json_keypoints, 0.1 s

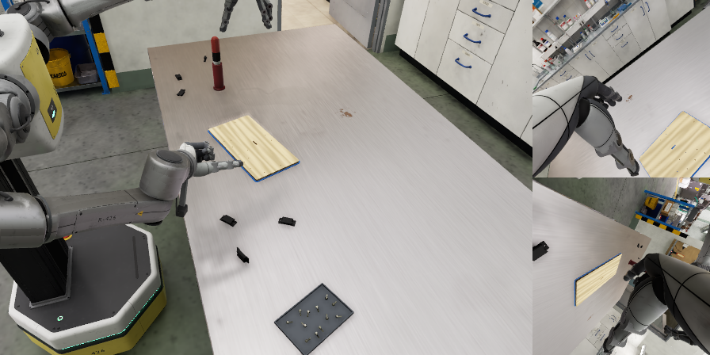R 527 -338 182, 89 27 -35, -38 88 -28, 74, tips 9 -10 133, 17 112 134, 6 47 80, -10 43 71. L 673 -48 388, 0 0 -100, -100 0 0, 104, tips 9 10 133, 25 -112 135, 7 -113 135, -11 -113 131. Base. Camera 406 -1070 794, 22 70 -67, 95 -30 0
{"right": {"points": [420.0, -370.0, 225.0, 545.0, -379.0, 195.5, 509.7, -296.2, 169.3], "thumb": [8.7, -10.1, 133.0], "index": [16.8, 112.3, 133.9], "middle": [6.4, 47.2, 80.2], "ring": [-10.5, 43.3, 71.5]}, "left": {"points": [673.1, -48.3, 507.9, 611.3, -48.5, 387.8, 735.0, -48.4, 387.9], "thumb": [8.8, 9.9, 133.1], "index": [24.9, -112.5, 134.8], "middle": [6.5, -112.5, 135.3], "ring": [-11.4, -113.2, 131.3]}, "base": [0.0, 0.0, 0.000]}

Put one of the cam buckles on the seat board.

{"right": {"points": [456.5, -360.0, 251.3, 564.5, -405.0, 197.5, 560.3, -311.8, 192.3], "thumb": [8.8, -9.9, 133.1], "middle": [6.5, 47.4, 80.8], "ring": [-10.5, 43.3, 71.4]}, "left": {"points": [672.9, -48.3, 507.9, 611.2, -48.6, 387.9, 734.9, -48.5, 388.0]}, "base": [0.0, -0.1, 0.000]}
